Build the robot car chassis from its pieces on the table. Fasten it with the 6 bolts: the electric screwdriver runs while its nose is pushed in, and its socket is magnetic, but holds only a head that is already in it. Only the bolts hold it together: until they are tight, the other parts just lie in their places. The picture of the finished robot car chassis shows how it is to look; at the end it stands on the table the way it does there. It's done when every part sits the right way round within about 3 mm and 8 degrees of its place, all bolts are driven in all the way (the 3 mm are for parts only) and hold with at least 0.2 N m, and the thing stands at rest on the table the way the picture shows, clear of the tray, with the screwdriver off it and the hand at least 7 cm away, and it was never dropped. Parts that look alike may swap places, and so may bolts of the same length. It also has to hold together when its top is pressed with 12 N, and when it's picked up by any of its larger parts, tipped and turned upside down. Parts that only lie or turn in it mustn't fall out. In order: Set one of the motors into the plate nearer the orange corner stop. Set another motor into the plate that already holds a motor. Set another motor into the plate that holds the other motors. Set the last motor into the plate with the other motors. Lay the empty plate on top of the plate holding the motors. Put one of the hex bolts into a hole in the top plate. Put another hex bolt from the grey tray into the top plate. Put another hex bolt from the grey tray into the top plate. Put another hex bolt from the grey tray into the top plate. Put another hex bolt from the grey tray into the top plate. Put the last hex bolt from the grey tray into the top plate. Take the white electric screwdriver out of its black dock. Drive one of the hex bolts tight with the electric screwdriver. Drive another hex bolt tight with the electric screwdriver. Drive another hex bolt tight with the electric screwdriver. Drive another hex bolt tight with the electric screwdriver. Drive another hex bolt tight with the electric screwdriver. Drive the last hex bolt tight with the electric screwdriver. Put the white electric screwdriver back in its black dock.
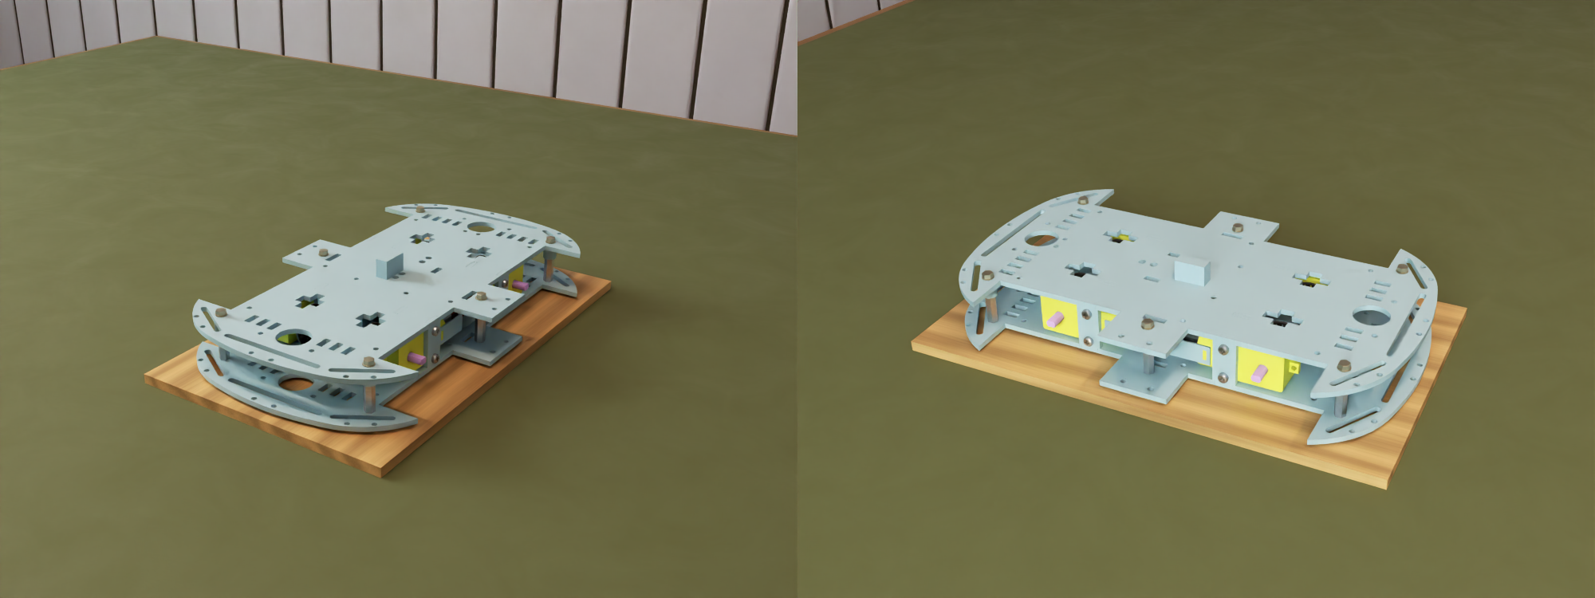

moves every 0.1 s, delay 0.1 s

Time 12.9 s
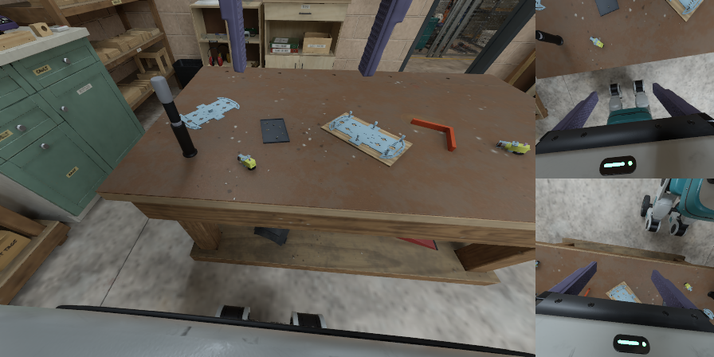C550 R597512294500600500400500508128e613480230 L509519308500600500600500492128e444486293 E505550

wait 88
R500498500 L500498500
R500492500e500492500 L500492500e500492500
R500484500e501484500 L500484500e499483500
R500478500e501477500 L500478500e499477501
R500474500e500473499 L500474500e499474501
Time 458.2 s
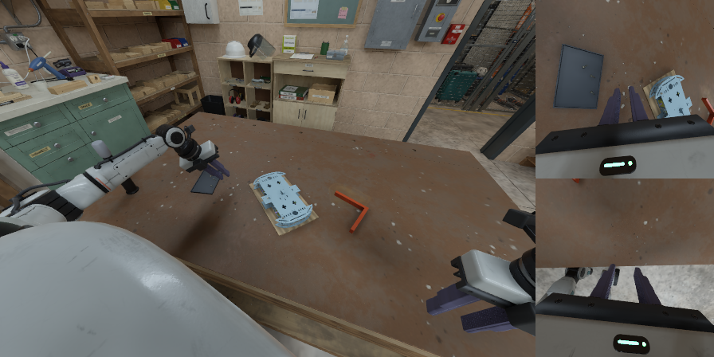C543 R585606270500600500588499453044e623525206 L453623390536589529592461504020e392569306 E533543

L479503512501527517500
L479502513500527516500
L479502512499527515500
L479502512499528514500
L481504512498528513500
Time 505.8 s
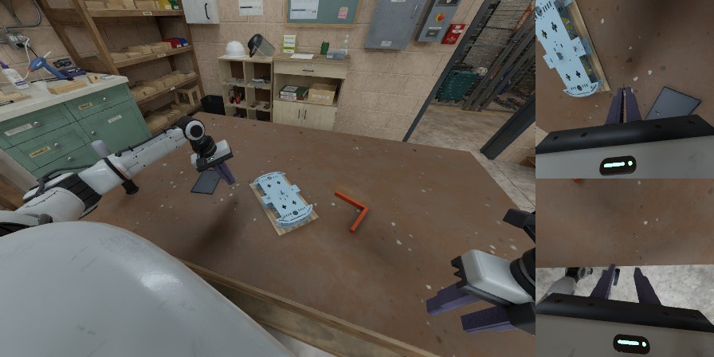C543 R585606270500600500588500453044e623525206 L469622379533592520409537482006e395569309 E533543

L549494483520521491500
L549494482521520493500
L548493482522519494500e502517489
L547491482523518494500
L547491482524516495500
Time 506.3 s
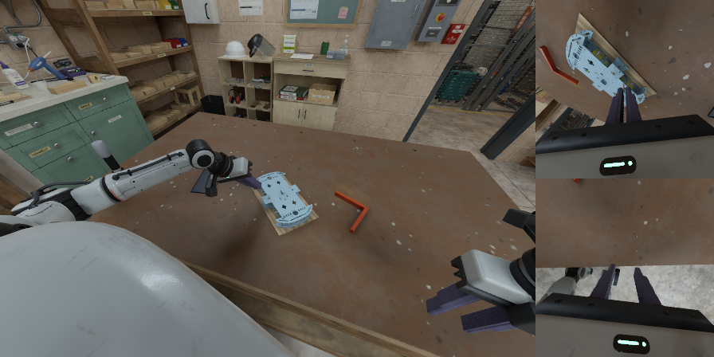C543 R585606270500600500588500453044e623525206 L496619369556574537417545534006e395576303 E533543

L547491482525515496500
L548491482526514496500e518531487
L548492482526513497500
L546492483527511497500
L542494485525509498500e526530481
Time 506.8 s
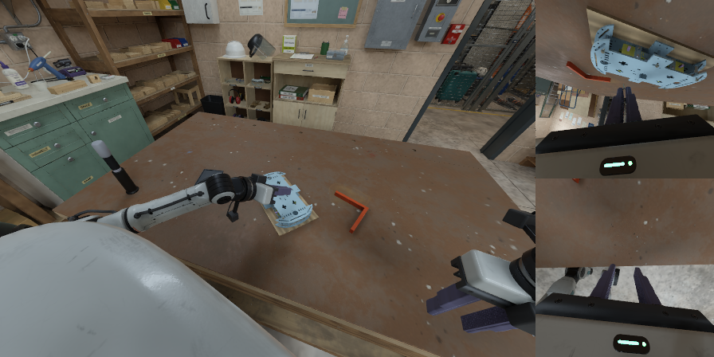C543 R585606270500600500588499453044e623525206 L522614358572548550435523572006e406592297 E533543

L531502489519507499500
L521509492513504499500
L513514494508503499500
L507516497505501500500
L503516499
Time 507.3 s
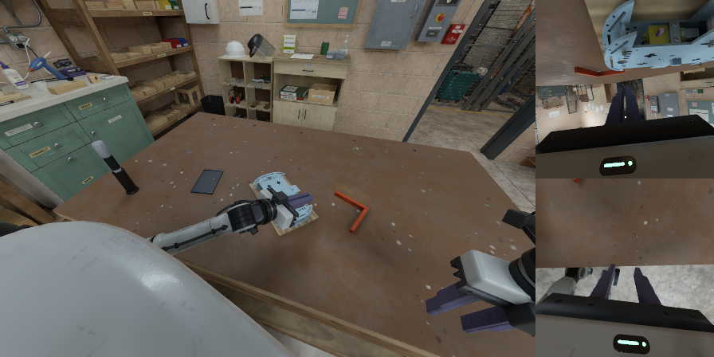C543 R585606270500600500588500453044e623525206 L536617353578532554442502582006e413601290 E533543

L501513499501500500500
L500507499
hold
hold
hold
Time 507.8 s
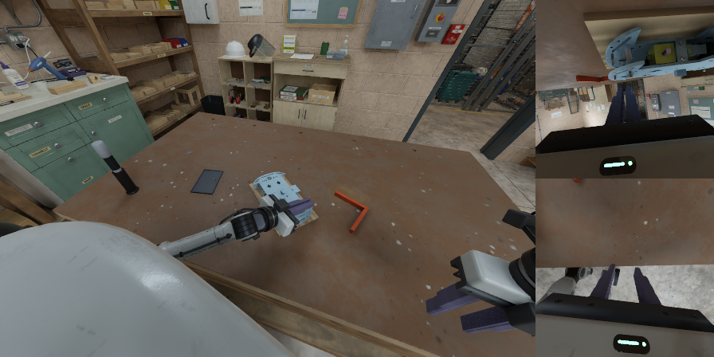C543 R585606270500600500588500453044e623525206 L537622353578531555443500582006e415603287 E533543

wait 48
L500503500
L500506500
hold
L501502500
hold
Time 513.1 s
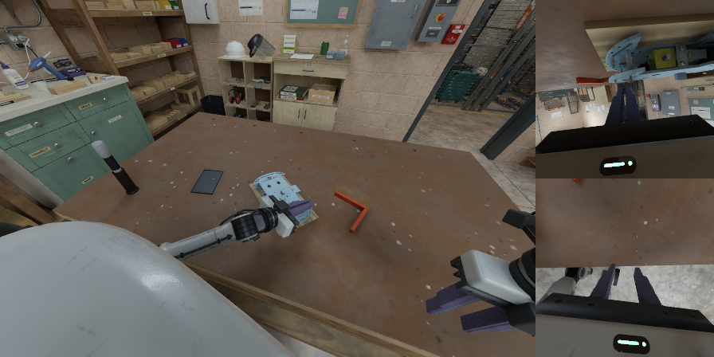C543 R585606270500600500588500453044e623525206 L537624353578531555443500582006e415603286 E533543

hold
L500500501
L499500501
L498501500
hold
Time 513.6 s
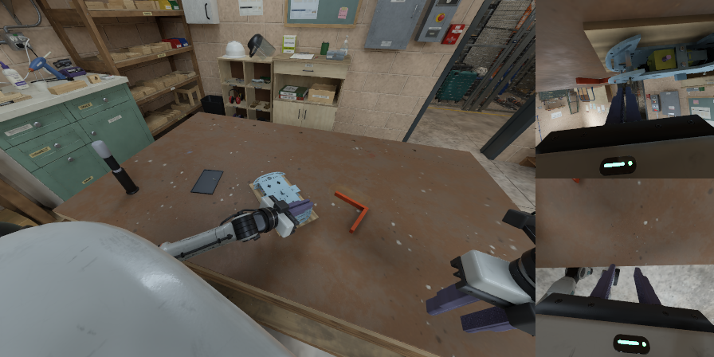C543 R585606270500600500588500453044e623525206 L537624353578531555443500582006e415603286 E533543

L500500498
L501501497
L502501498
L502501500
L502501502
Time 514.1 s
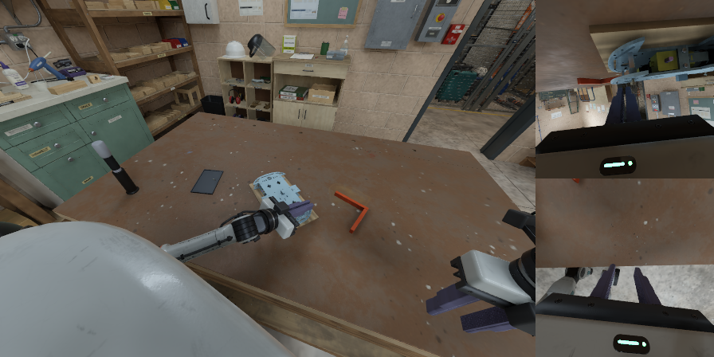C543 R585606270500600500588500453044e623525206 L537624352578531555443500582006e415604285 E533543

L500501503
L499501502
L498501502
L497501500
L497502498
